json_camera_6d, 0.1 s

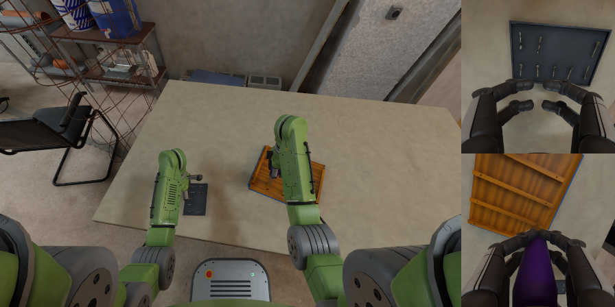R 179 71 764, 2 56 83, -1 83 -56, 0, tips 20 -8 144, 18 8 145, -18 12 145, -18 -18 146. L -206 166 852, -4 56 83, 4 83 -56, 12, tips 18 14 130, 18 -14 130, -18 -14 131, -18 14 131. Base. Head 0 56. Camera 1589, 0 -56 -83
{"right": {"position": [0.179, 0.071, 0.764], "rotation": [1.000, -0.005, -0.020, -0.007, 0.827, -0.562], "gripper": 0.000, "thumb": [0.020, -0.008, 0.144], "index": [0.018, 0.008, 0.145], "middle": [-0.018, 0.012, 0.145], "ring": [-0.018, -0.018, 0.146]}, "left": {"position": [-0.206, 0.166, 0.852], "rotation": [0.998, -0.010, 0.056, 0.040, 0.828, -0.559], "gripper": 0.012, "thumb": [0.018, 0.014, 0.130], "index": [0.018, -0.014, 0.130], "middle": [-0.018, -0.014, 0.131], "ring": [-0.018, 0.014, 0.131]}, "base": [0.000, 0.000, 0.000], "head": [0.000, 0.977]}

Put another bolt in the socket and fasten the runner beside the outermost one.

{"right": {"position": [0.179, 0.072, 0.765], "rotation": [1.000, -0.006, -0.020, -0.007, 0.828, -0.561], "gripper": 0.000, "thumb": [0.018, 0.004, 0.137], "index": [0.018, -0.015, 0.132], "middle": [-0.018, -0.012, 0.132], "ring": [-0.018, 0.010, 0.133]}, "left": {"position": [-0.206, 0.166, 0.852], "rotation": [0.998, -0.010, 0.057, 0.040, 0.828, -0.559], "gripper": 0.012, "thumb": [0.018, 0.014, 0.131], "index": [0.018, -0.014, 0.130], "middle": [-0.018, -0.013, 0.130], "ring": [-0.018, 0.013, 0.130]}, "base": [0.000, 0.000, 0.000], "head": [0.000, 0.978]}
